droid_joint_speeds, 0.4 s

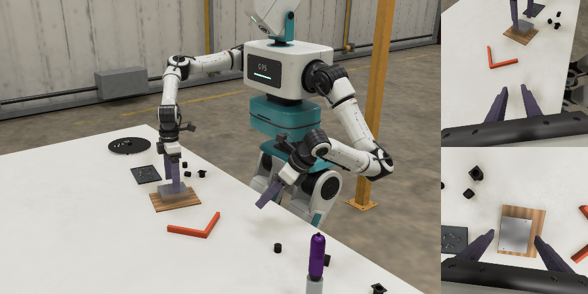R joints 90 7 -110 68 -82 71 -108, 520 -26 59, 0 0 -100, 21 98 0, 106. L joints -8 40 26 118 -104 97 134, 386 331 113, 32 -49 -81, -84 -55 1, 35. Torso joints 353. Base. Camera 1081 1237 751, -48 -79 -38, -85 52 -2

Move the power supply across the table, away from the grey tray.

[-0.11, -0.04, -0.05, -0.08, -0.07, -0.09, 0.00, 0.17, 0.00, 0.00, 0.00, 0.00, 0.00, 0.00, 0.00, 0.73, 0.000, 0.000, 0.000, 0.000]
